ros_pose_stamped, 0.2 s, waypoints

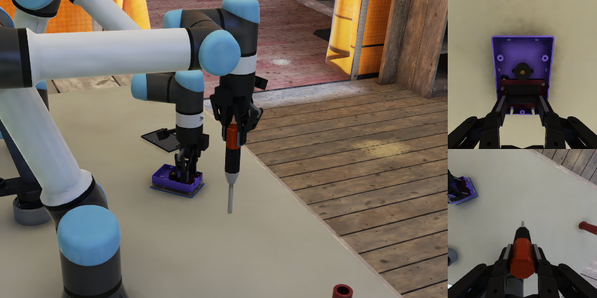R 412 -316 317, 0 1 -100, 42 -91 0, 32. L 427 -12 58, 0 -1 -100, 72 69 -1, 49. Camera -117 -1371 876, 39 80 -45, 91 -41 4
right_pose: {position: {x: 0.4124, y: -0.3163, z: 0.3169}, orientation: {x: -0.977, y: -0.213, z: -0.001, w: 0.003}}
right_gripper: {position: 0.0325}
left_pose: {position: {x: 0.4272, y: -0.0119, z: 0.0581}, orientation: {x: 0.393, y: 0.920, z: -0.004, w: 0.000}}
left_gripper: {position: 0.0491}

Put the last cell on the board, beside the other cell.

right_pose: {position: {x: 0.4125, y: -0.3161, z: 0.3180}, orientation: {x: -0.977, y: -0.213, z: -0.001, w: 0.003}}
right_gripper: {position: 0.0227}
left_pose: {position: {x: 0.4271, y: -0.0119, z: 0.0563}, orientation: {x: 0.392, y: 0.920, z: -0.004, w: 0.001}}
left_gripper: {position: 0.0641}
